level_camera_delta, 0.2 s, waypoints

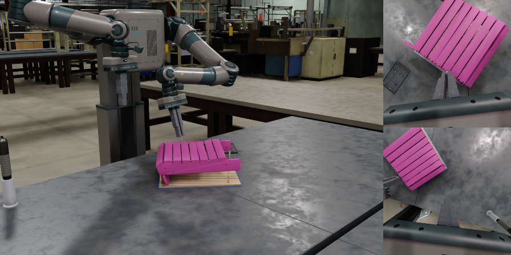R -256 270 1463, 0 100 0, -61 0 -79, 0. L -55 450 1678, 22 96 -17, -70 4 -71, 6. Base. Camera 582, 0 24 97, 100 1 0

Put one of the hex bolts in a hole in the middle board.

R500500500500500500501 L501502499500500500494 B500500500
